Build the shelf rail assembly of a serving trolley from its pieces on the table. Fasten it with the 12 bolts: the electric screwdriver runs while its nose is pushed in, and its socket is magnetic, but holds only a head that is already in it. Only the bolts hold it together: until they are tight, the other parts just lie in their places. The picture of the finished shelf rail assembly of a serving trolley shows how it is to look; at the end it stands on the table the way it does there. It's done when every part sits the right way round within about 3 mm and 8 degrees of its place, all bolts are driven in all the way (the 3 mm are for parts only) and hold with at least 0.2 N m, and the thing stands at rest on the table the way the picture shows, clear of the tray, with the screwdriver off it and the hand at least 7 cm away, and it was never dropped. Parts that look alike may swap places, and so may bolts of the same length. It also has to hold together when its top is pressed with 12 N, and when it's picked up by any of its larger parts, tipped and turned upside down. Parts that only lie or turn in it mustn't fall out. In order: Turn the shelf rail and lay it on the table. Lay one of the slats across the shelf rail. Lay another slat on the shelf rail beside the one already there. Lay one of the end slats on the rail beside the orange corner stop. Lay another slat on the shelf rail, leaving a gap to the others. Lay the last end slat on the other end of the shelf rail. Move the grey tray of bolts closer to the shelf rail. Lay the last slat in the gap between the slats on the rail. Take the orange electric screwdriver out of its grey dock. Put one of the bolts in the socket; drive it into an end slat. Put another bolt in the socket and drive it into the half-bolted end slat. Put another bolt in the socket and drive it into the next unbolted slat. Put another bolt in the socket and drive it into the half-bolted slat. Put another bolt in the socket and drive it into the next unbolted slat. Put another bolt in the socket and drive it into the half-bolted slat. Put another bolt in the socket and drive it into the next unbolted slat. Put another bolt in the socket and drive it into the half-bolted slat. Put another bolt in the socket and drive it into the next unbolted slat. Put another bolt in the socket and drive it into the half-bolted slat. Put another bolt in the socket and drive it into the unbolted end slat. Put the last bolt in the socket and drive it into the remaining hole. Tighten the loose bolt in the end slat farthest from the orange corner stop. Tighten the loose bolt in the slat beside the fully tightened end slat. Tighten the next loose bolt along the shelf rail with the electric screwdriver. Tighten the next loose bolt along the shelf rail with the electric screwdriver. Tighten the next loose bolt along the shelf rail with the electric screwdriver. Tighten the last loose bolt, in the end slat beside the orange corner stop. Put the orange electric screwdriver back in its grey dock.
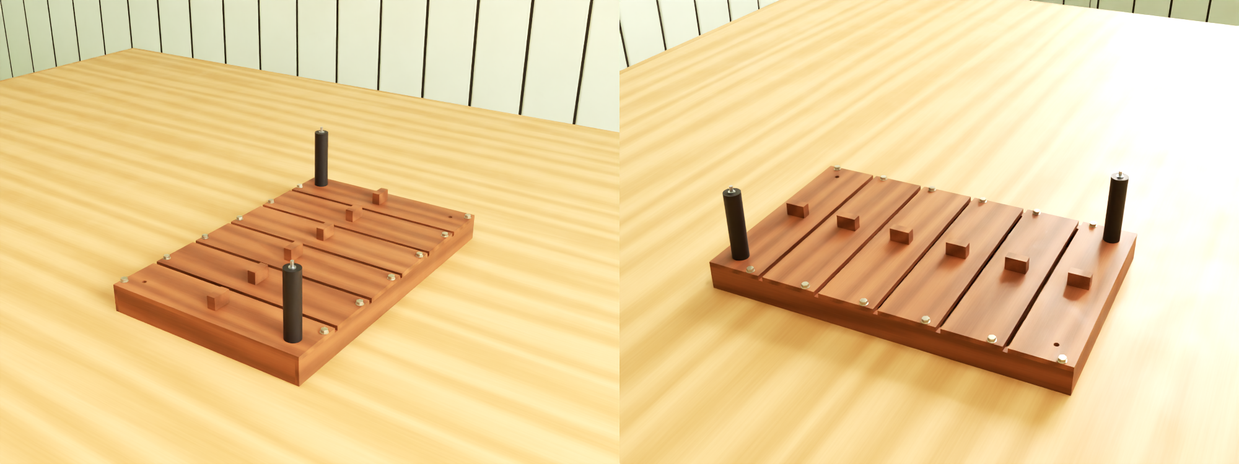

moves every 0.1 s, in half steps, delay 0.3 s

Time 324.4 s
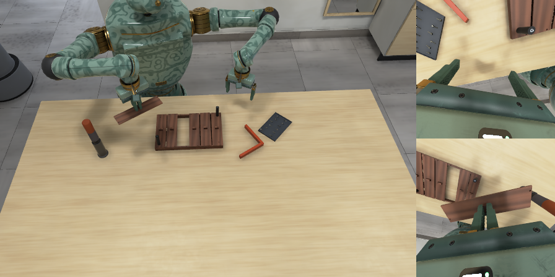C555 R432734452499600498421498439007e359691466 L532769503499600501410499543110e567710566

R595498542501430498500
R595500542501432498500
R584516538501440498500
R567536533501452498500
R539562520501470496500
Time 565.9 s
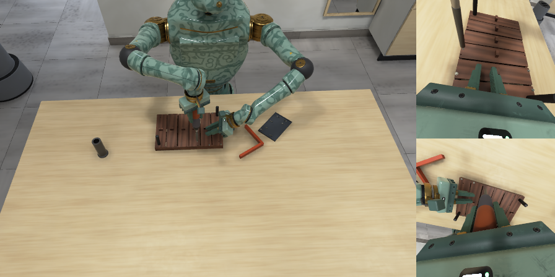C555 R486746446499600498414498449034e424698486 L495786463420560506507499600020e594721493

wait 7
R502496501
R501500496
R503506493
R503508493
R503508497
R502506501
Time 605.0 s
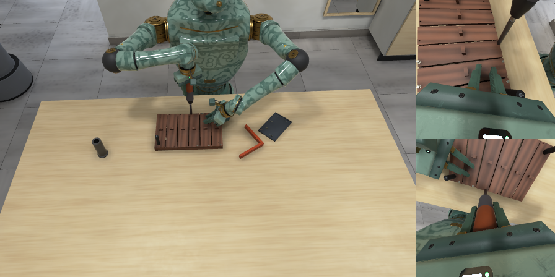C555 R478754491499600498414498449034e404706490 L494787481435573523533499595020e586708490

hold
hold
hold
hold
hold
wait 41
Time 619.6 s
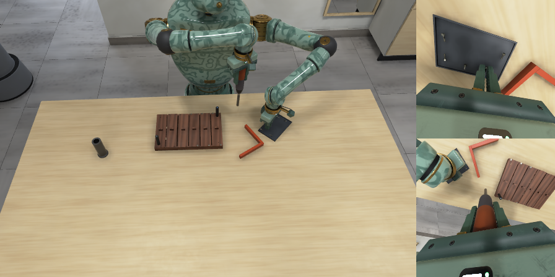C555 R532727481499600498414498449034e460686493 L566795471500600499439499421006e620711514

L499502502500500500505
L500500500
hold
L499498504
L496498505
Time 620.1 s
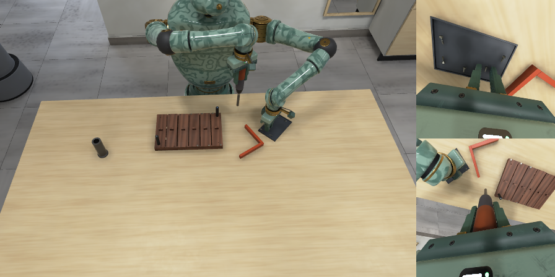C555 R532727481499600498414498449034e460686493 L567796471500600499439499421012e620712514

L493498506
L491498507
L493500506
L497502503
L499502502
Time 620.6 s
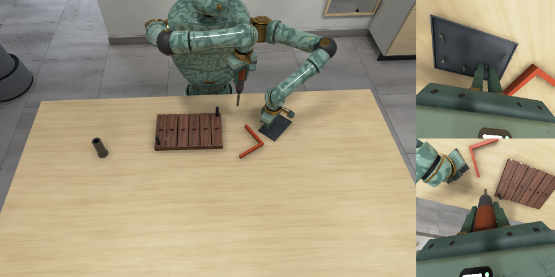C555 R532727481499600498414498449034e460686493 L566796471500600499439499421011e620712514

hold
L499500502500500500489
hold
hold
hold
hold
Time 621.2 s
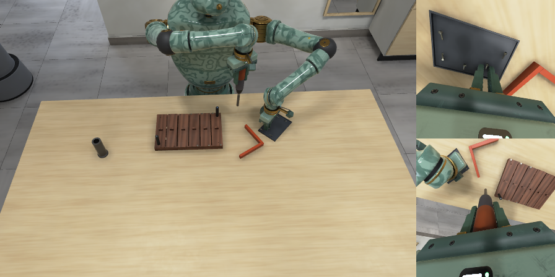C555 R532727481499600498414498449034e460686493 L565796472500600499439499421005e620712514

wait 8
L499498502
L500492500
L497484501499506502500
L493476502500514506500
L488474502499526514500
L484476502497540525500
L479480505493554534500
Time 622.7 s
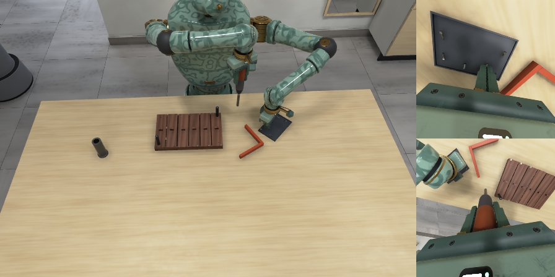C555 R532727481499600498414498449034e460686493 L565795472499600499438499422001e620712514

L474486507490562537500
L471486508485564539500
L472484506481564542500
L474482507475564542500e517518533
L475482509470562542500
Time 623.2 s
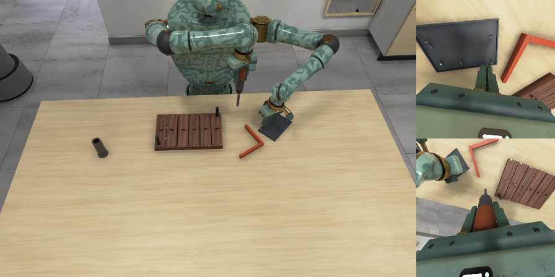C555 R532727481499600498414498449034e460686493 L560789473476597500415479452001e625714521

L475482509466558542500
L473484509462556543500
L474482507457552543500
L476480508453550544500
L476480508449546542500
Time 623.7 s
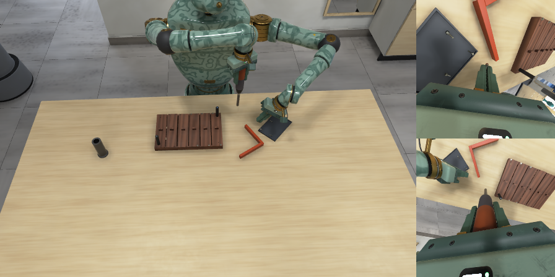C555 R532727481499600498414498449034e460686493 L553784477442582503419442512001e629719529

L477480508446542543500
L477478508444538543500
L480478507442534544500
L478478506437528544500
L476478506436524543500
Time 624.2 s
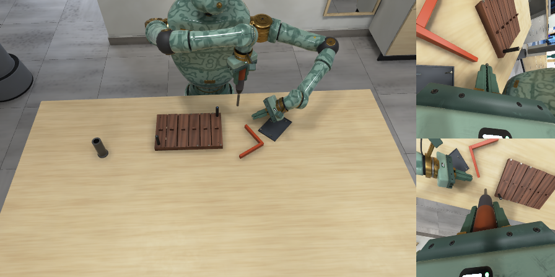C555 R532727481499600498414498449034e460686493 L547779480416555505462437568001e631727534

L476478508439518540500e494528493
L474482507447514537500
L469484507459510527500
L461486506474506518500
L459488505486502509500
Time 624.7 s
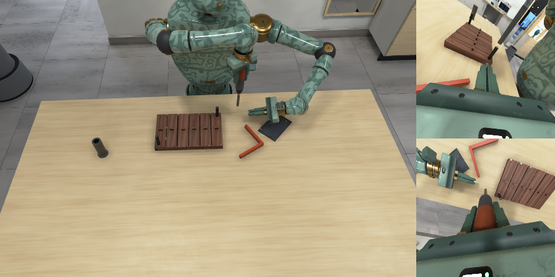C555 R532727481499600498414498449034e460686493 L542774482403522506501477597001e631735534

L461490502
L470492501
L480494503
L490496505
hold
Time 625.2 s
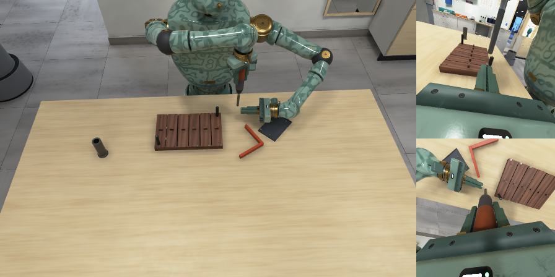C555 R532727481499600498414498449034e460686493 L533771483401508507507500600001e628740531

hold
L499500502
hold
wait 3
L500498500500500500509
L499496502
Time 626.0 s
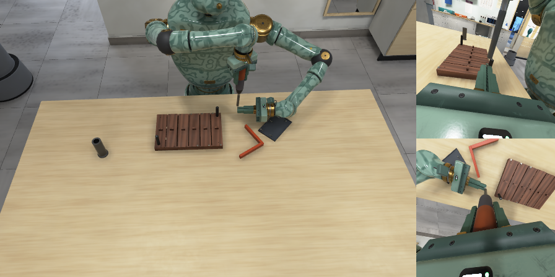C555 R532727481499600498414498449034e460686493 L530771483401508507507500600001e628740530

L497492503
L497488503
L497486501
L499484502498500499509
L497484501
L497486501500500500500
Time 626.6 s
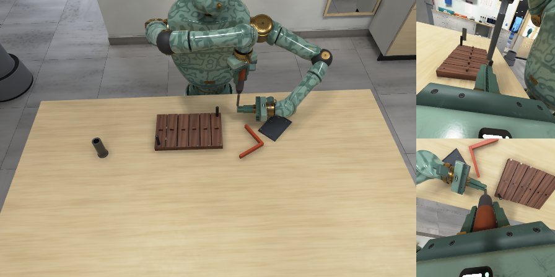C555 R532727481499600498414498449034e460686493 L530770483401508507507499600002e628740530

L497486503
L499484502
L499484502
hold
hold
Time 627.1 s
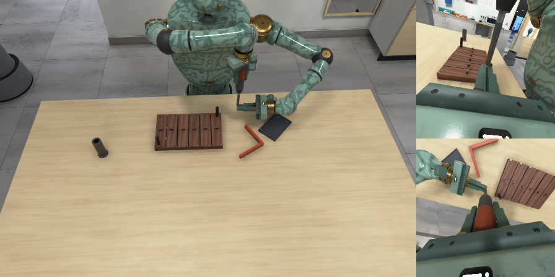C555 R532726481499600498414498449034e460686493 L530767483401509507507500600003e628738530

L500496500
L499502502
L497506501
L497506501
hold
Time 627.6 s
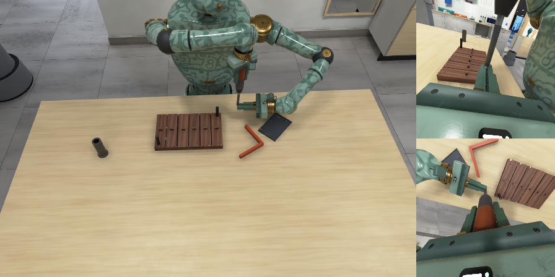C555 R532726481499600498414498449034e460685493 L530765483401509507507500600003e628738530

hold
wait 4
R499496502501500498500
hold
hold
hold
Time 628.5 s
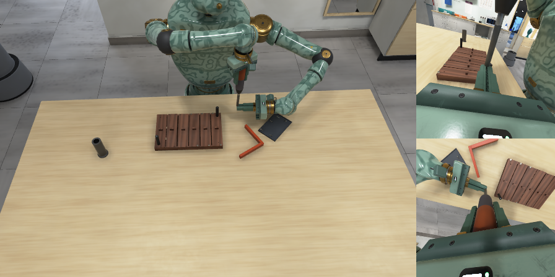C555 R532727481499600498414498449034e461686493 L529767483401508507507500600002e628739530

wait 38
L497500501500500500518
hold
L499500502
hold
hold
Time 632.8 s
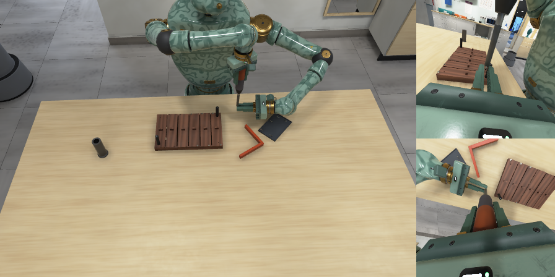C555 R532727481499600498414498449034e460686493 L529767483401508507507500600020e628739530

R500494500
R500492500
R493488495
R482488491
R463494479 L493500495499500497500
R445506470 L482504486498500493500
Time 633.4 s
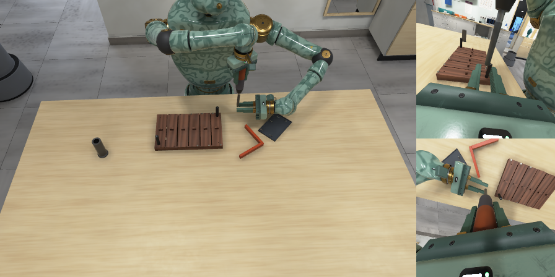C555 R532726480500600498414499449034e460686493 L529767483401508507507500600020e628739530

R427516461 L465510473500500485500e483492461
R414522455 L450518463498500478500
R410522451 L439522454498500471500
R410522451 L432524449499498470500
R408524449 L425528445498498467500
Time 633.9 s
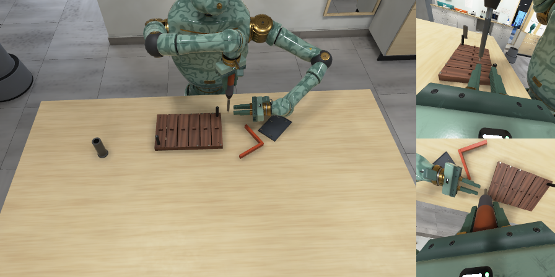C555 R518728473500600498414499449034e450686490 L524769479401516507507500600020e626738526

R406528444 L418532442497500464500e421456406
R407530442 L420532442497500464500
R410528445 L426532443498498467500
R418524452 L442528451498498473500
R424526457 L456526463497498480500
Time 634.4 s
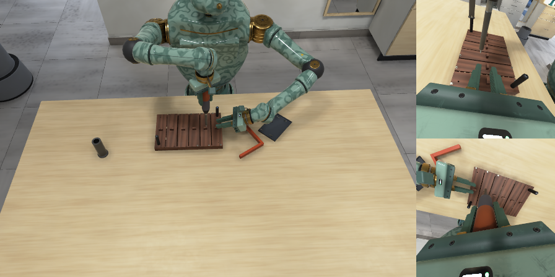C555 R494736458500600498414499449034e428691487 L504776465410543508508499600020e611732504

R441528464 L470526477499498487500
R459526473 L480526492498498493500
R477518487 L489520500
R493510497 L495512502
R501504503 L499506504
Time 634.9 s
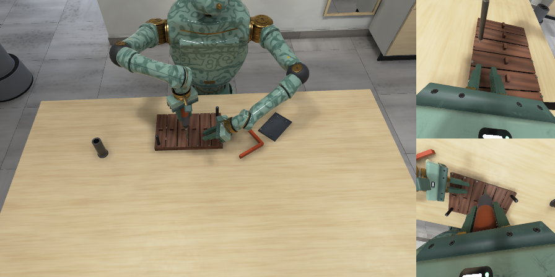C555 R474744446500600498414499449034e414696489 L491784455420559506507499600020e591726491

hold
hold
hold
hold
hold
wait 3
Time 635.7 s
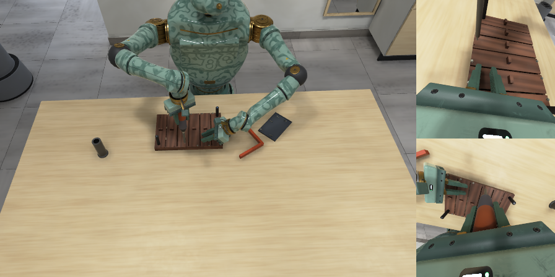C555 R472747445499600498414499449034e413698488 L490787455420560505506499600020e589727490

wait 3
R503500497
R505506493
R505508493
R503508497
R503506499
R500502500
R499502502
R499502502
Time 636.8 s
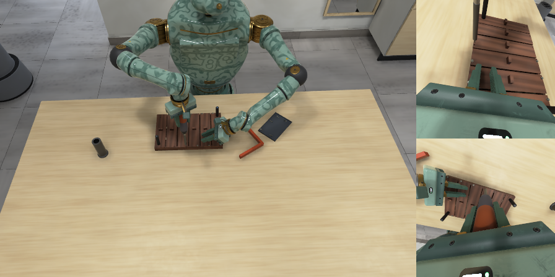C555 R473749444499600498414499449034e414699488 L490787455420560505506499600020e589727490

R501502503
R501502503
R501502503
hold
R499496502
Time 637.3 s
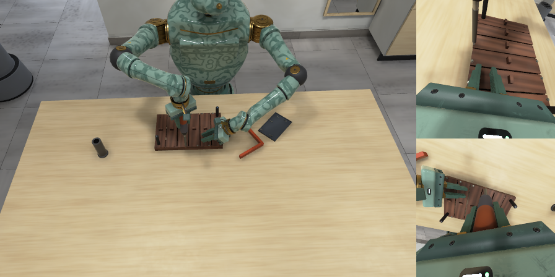C555 R473751443499600498414499449034e414700487 L490787455420560505506499600020e589727490

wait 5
R499498504
R499500504
R499502502
R501502498
R501500496
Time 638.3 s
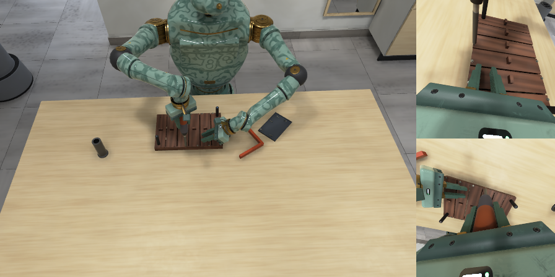C555 R473752444500600498414499449034e414701487 L490787455420560505506499600020e589727490

R503498499
R504498501
R504498506
hold
R500496506
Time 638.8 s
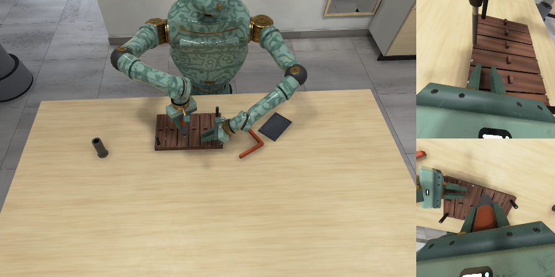C555 R473752443499600499414499449034e414701487 L490787455420560505506499600020e589727490

R496496505 L500498500
R496498500
R497498497
R500498496
R501498496
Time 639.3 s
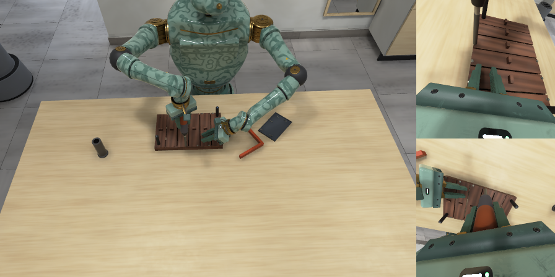C555 R473752444499600498414498449034e413701487 L490787455420560505506499600020e589727490

R503498497
R504498500
hold
R499498502
R497502501
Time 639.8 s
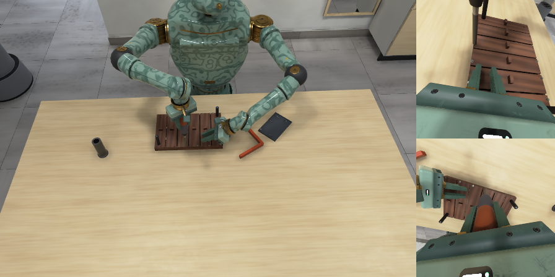C555 R473752443499600499414499449034e414701487 L490787455420560505506499600020e589727490

R499506502
R499510502
R498512499
R498512499
hold
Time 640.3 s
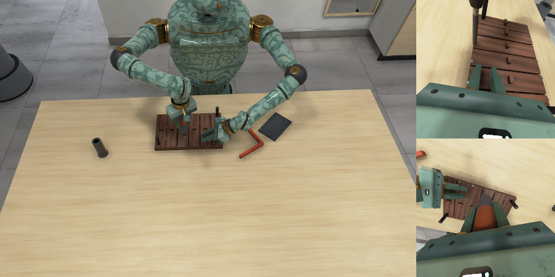C555 R473753444499600498414498449034e414701487 L490787455420560505506500600020e589727490

hold
R500510500
hold
hold
hold
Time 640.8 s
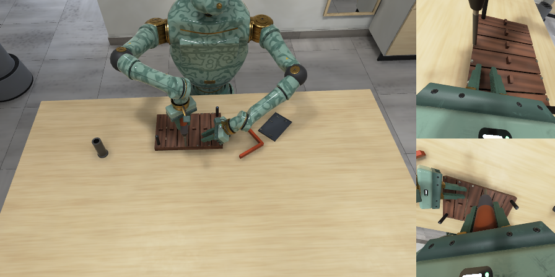C555 R473753444499600498414499449034e414702487 L490787455420560505506500600020e589727490

R498508499
hold
R500508500
R500508500
hold
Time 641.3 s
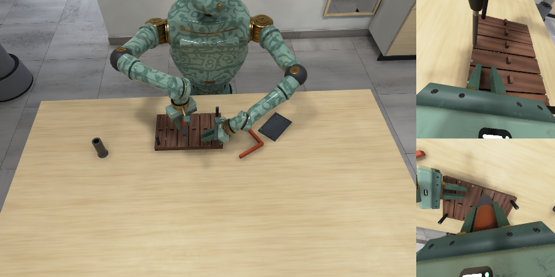C555 R473754444500600498414499449034e414702487 L490787455420560505506500600020e589727490

R498508499
hold
R500508500
hold
R500504500
